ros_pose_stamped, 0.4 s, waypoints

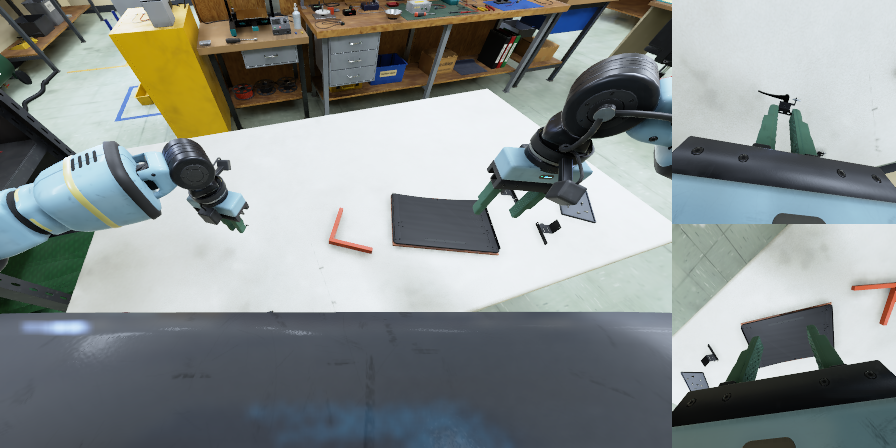R 417 -311 1021, 0 0 -100, 11 99 0, 59. L 471 256 879, 1 -4 -100, -29 -96 3, 17. Base. Head 0 56. Camera 153 0 1362, 56 0 -83, 0 -100 0
right_pose: {position: {x: 0.4174, y: -0.3112, z: 1.0214}, orientation: {x: 0.057, y: 0.998, z: 0.002, w: 0.001}}
right_gripper: {position: 0.0592}
left_pose: {position: {x: 0.4709, y: 0.2558, z: 0.8786}, orientation: {x: 0.989, y: -0.146, z: 0.009, w: 0.019}}
left_gripper: {position: 0.0167}
base: {forward: 0.0000, left: 0.0000, turn_left: 0.000}
head: {pan: -0.001, tilt: 0.978}

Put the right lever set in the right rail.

right_pose: {position: {x: 0.4192, y: -0.2700, z: 1.0247}, orientation: {x: 0.045, y: 0.996, z: 0.074, w: 0.001}}
right_gripper: {position: 0.0622}
left_pose: {position: {x: 0.4624, y: 0.2117, z: 0.8939}, orientation: {x: 0.961, y: -0.257, z: 0.067, w: 0.075}}
left_gripper: {position: 0.0137}
